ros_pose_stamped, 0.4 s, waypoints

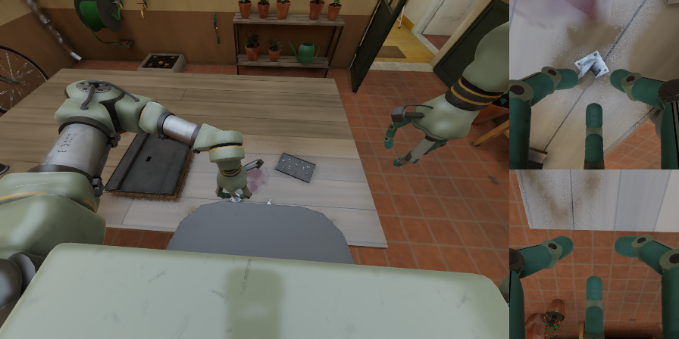R 382 -346 1020, 0 0 -100, 88 -48 0, 46, tips 0 -31 147, 26 16 147, -27 16 147. L 336 86 822, -1 1 -100, -50 -87 0, 36, tips 0 26 146, 23 -13 146, -22 -13 146. Base. Camera 94 3 1359, 53 4 -85, 7 -100 0
right_pose: {position: {x: 0.3820, y: -0.3461, z: 1.0202}, orientation: {x: -0.860, y: -0.511, z: -0.001, w: 0.002}}
right_gripper: {position: 0.0458}
right_thumb: {thumb_x: 0.0000, thumb_y: -0.0311, thumb_z: 0.1465}
right_index: {index_x: 0.0265, index_y: 0.0157, index_z: 0.1466}
right_middle: {middle_x: -0.0266, middle_y: 0.0157, middle_z: 0.1466}
left_pose: {position: {x: 0.3357, y: 0.0864, z: 0.8223}, orientation: {x: -0.966, y: 0.258, z: 0.004, w: 0.002}}
left_gripper: {position: 0.0359}
left_thumb: {thumb_x: 0.0000, thumb_y: 0.0260, thumb_z: 0.1462}
left_index: {index_x: 0.0225, index_y: -0.0130, index_z: 0.1464}
left_middle: {middle_x: -0.0224, middle_y: -0.0129, middle_z: 0.1464}
base: {forward: 0.0000, left: 0.0000, turn_left: 0.000}

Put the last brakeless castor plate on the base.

right_pose: {position: {x: 0.3822, y: -0.3462, z: 1.0204}, orientation: {x: -0.860, y: -0.511, z: -0.001, w: 0.002}}
right_thumb: {thumb_x: 0.0000, thumb_y: -0.0303, thumb_z: 0.1465}
right_index: {index_x: 0.0260, index_y: 0.0154, index_z: 0.1464}
right_middle: {middle_x: -0.0262, middle_y: 0.0151, middle_z: 0.1470}
left_pose: {position: {x: 0.3375, y: 0.0857, z: 0.7844}, orientation: {x: -0.965, y: 0.262, z: 0.004, w: 0.002}}
left_gripper: {position: 0.0363}
left_index: {index_x: 0.0225, index_y: -0.0130, index_z: 0.1461}
left_middle: {middle_x: -0.0224, middle_y: -0.0128, middle_z: 0.1462}
base: {forward: 0.0000, left: 0.0001, turn_left: 0.000}
